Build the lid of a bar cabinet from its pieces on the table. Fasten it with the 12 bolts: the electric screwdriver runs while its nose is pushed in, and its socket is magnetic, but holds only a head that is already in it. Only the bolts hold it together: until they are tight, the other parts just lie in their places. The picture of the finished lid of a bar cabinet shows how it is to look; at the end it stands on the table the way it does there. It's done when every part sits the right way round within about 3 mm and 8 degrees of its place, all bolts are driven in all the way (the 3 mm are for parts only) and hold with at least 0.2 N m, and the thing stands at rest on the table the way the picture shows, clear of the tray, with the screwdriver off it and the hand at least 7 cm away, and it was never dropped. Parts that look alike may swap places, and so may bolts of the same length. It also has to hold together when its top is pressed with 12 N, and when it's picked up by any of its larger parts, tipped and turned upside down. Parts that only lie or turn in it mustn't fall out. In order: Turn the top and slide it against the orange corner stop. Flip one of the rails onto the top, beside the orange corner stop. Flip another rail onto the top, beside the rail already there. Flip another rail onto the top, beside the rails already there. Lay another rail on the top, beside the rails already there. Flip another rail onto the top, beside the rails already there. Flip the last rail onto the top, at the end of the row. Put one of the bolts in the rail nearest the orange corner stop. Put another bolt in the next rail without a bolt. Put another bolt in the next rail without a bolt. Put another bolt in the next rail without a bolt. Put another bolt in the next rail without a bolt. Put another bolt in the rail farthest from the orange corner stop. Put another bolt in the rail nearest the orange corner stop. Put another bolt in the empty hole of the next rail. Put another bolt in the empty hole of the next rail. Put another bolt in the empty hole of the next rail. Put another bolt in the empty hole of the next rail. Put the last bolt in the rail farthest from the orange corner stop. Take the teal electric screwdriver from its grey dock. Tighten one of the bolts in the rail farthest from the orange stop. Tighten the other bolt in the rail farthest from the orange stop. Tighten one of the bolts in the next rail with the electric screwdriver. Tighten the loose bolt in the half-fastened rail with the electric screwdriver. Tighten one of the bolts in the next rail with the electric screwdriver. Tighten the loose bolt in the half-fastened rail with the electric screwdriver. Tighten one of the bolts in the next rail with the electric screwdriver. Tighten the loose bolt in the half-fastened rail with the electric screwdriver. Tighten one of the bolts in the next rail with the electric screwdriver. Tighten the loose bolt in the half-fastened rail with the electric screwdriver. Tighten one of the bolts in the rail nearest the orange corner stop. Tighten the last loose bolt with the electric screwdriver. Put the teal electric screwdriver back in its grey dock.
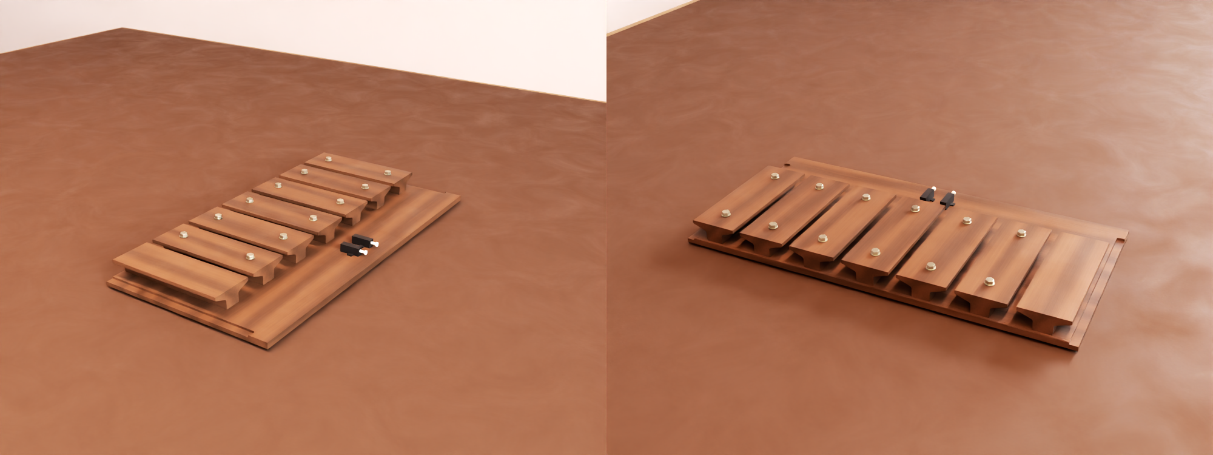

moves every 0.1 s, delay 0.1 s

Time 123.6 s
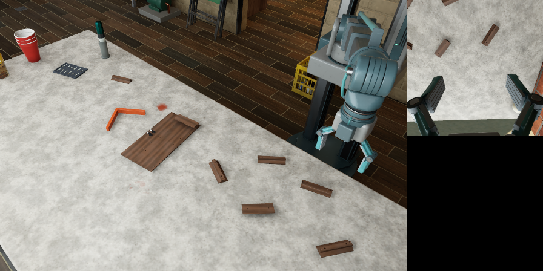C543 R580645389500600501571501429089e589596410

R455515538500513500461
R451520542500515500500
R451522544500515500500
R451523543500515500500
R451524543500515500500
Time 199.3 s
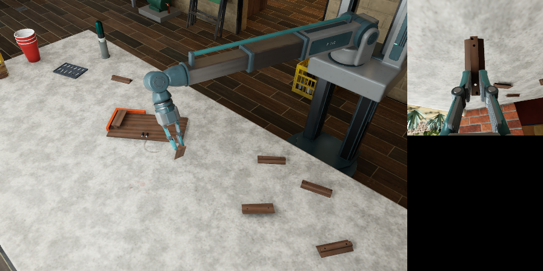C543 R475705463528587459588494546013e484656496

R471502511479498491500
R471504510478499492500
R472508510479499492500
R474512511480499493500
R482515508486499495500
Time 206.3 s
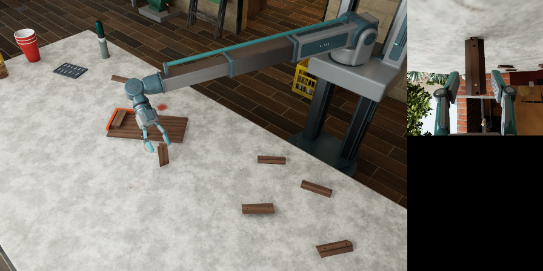C543 R460714469540560431587500550052e460678516

R502497498518500511500
R502497497520500512500
R502497497521500513500
R501497497521500513500
R502498497521500513500
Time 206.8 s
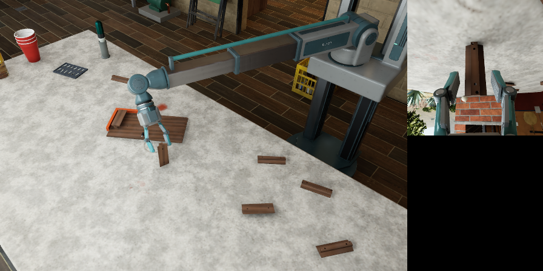C543 R460712468529581449586501550052e466667507

R502497497521500513500
R503498496522500513500
R502498496522500513500
R502498496521500513500
R502499497521500513500
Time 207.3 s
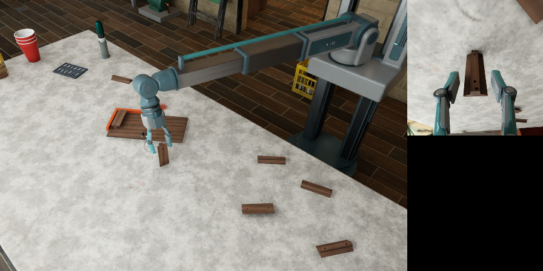C543 R461711466512597477586501551052e476658492

R502499496521500513500
R502500496521500513500
R502500496521500513500
R502501496521500513500
R501502496522500512500
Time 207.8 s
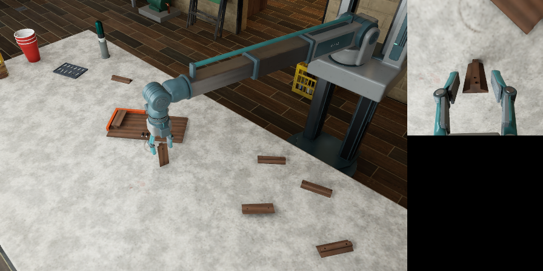C543 R462711465494600507586502551052e486655476

R502502496522500512500
R502501496521500513500
R502501497521500513500
R502501497521500513500
R502502498521500513500
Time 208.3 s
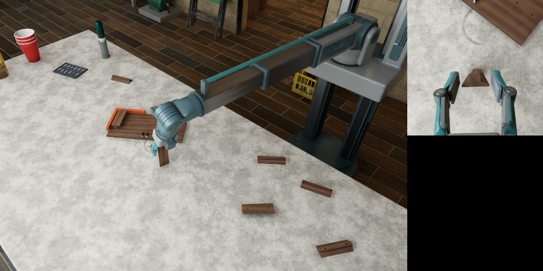C543 R463711463477590537586501552052e495660459

R503503497521500513500
R503503497521500513500
R503503497522500513500
R502504497522500513500
R502504497521500513500
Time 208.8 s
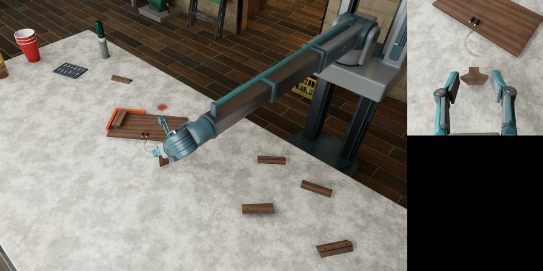C543 R464713462462569562585501552052e504671445

R502503497521500513500
R502504497521500513500
R502504497521500513500
R501505498521500513500
R500504499521500512500
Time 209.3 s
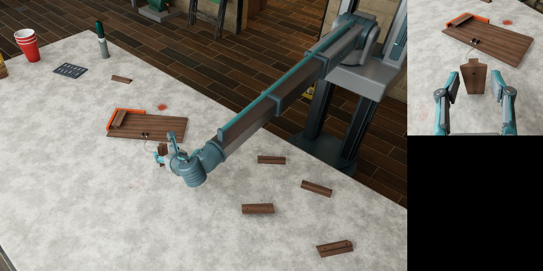C543 R465714460451539578585501552052e510688434

R500505498520500511500
R500503498516500510500
R501503499512500507500
hold
hold
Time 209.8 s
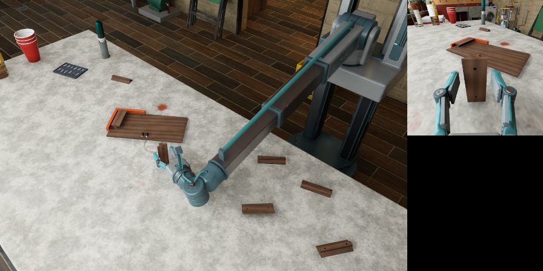C543 R465716460448512584585501553052e512704430

hold
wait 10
R500500500500500500473
hold
hold
hold
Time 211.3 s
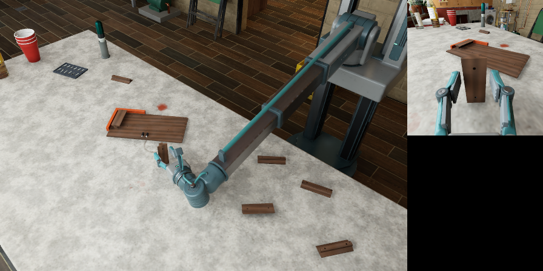C543 R465716460448510585585500553040e512705430

hold
hold
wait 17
R499498500
R499492501499500500500
R496487506496500500500
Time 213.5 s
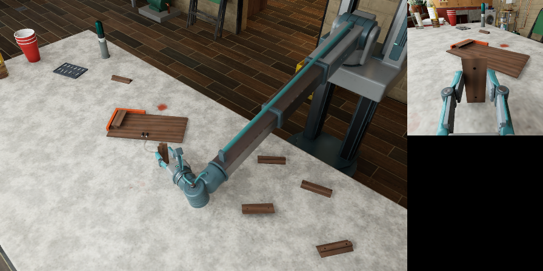C543 R465716460448510585585500553036e512705430

R491485515490500500500
R485488524484500500500
R481491531479500500500
R480495534477500499500
R479497536476501499500
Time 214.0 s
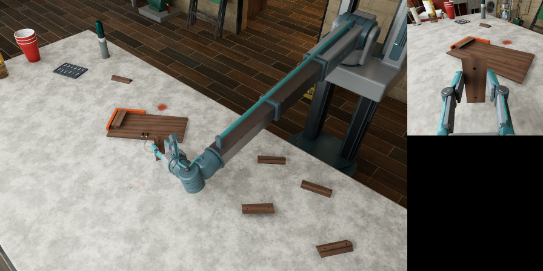C543 R461711466448523582585508552036e508694437

R479498535476501499500
R479499535476502499500
R479500534477502499500
R479501535477503498500
R479501534477503498500
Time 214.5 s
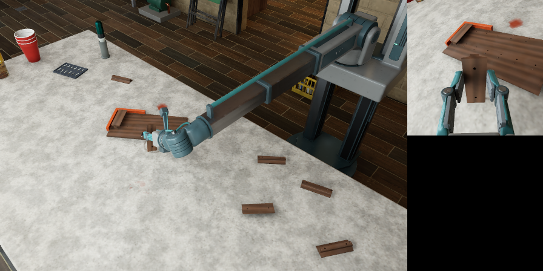C543 R452710481450550570586524544036e500680457

R479501534476503498500
R479502533476504498500
R480503534477504497500
R480504533477505496500
R480504533477505496500
